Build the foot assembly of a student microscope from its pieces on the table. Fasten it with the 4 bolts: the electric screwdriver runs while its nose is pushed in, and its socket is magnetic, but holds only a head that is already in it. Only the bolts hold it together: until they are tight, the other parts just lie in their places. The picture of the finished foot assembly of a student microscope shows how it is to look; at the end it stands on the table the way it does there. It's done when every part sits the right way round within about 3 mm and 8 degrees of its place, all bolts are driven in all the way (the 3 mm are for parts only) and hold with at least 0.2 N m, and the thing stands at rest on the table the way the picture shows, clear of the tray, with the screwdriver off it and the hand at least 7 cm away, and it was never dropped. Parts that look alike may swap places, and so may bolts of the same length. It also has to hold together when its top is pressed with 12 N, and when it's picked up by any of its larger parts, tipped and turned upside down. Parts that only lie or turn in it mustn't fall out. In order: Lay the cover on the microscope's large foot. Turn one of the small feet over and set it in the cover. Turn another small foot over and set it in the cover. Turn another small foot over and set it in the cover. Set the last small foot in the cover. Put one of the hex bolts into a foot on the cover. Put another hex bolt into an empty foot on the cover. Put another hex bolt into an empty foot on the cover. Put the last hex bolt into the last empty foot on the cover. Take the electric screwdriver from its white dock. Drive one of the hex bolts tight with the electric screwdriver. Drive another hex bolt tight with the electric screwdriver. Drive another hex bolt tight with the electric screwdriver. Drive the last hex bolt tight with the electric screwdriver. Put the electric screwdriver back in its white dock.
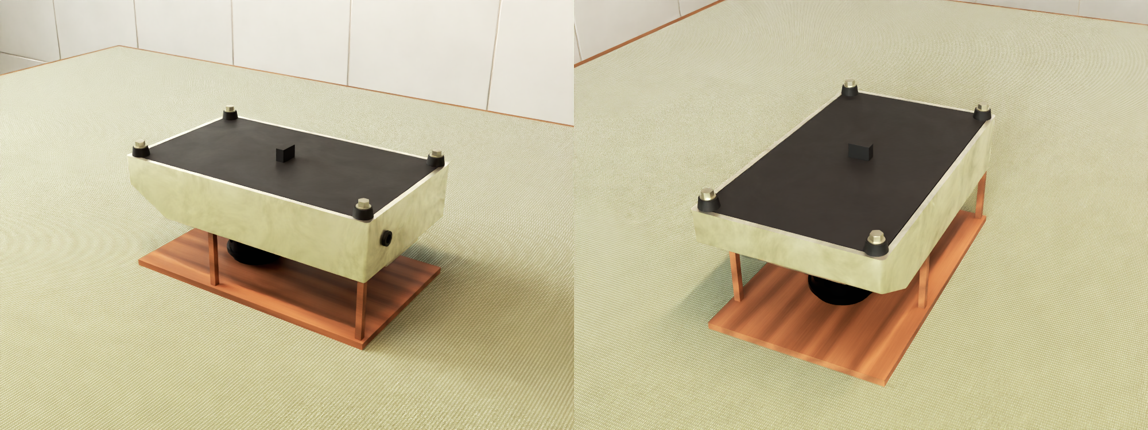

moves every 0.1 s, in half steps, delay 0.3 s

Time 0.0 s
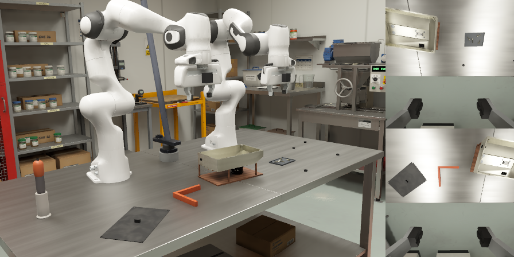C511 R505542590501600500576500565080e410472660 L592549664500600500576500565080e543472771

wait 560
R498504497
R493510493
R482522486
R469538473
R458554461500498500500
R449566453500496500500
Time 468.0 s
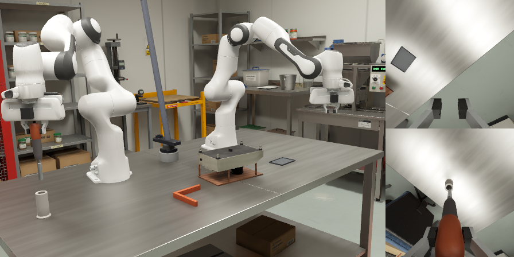C511 R368564559500600499600500493034e375480675 L665578703500600500600500492024e568479755

R597494539e492516533
R601496541502500499500
R602498543
R605500540
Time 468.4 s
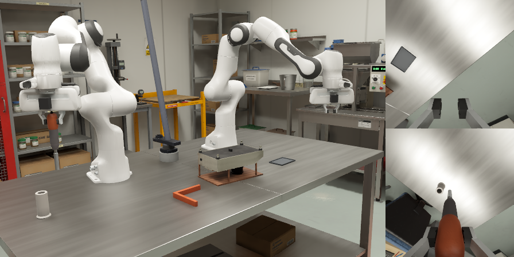C511 R383557566500600499600500492034e375483683 L665578703500600500600500492024e568479755

R606498538e490510510
R607498536
R606500535
R607502536
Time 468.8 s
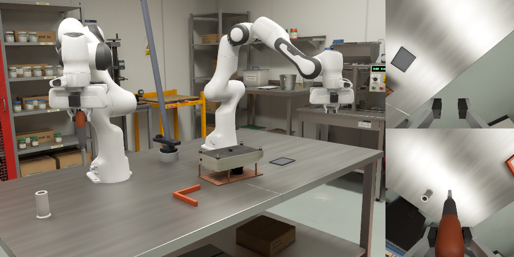C511 R404557575500600499600500492034e374486689 L665578703500600500600500492024e568479755

R607500536
R607498536e499490474
R607498536
R607498539
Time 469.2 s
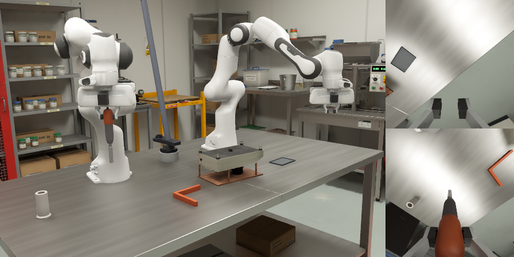C511 R426557583500600499600500492034e373486689 L665578703500600500600500492024e568479755

R606500545
R605500548
R602500553
R600500554e520482466
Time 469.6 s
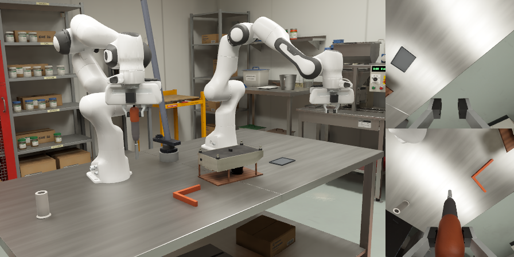C511 R446557590500600499600500492034e374483684 L665578703500600500600500492024e568479755

R602500553
R605502550
R607500546
R605502543
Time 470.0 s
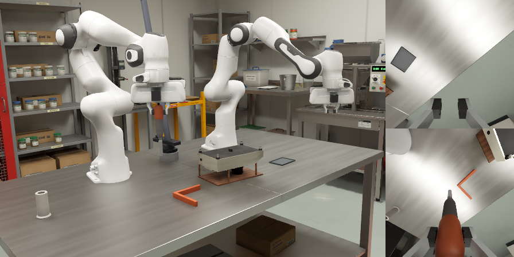C511 R470557602500600499600500492034e379480678 L665578703500600500600500492024e568479755

R603502542
R605500540
R605498540
R601496541
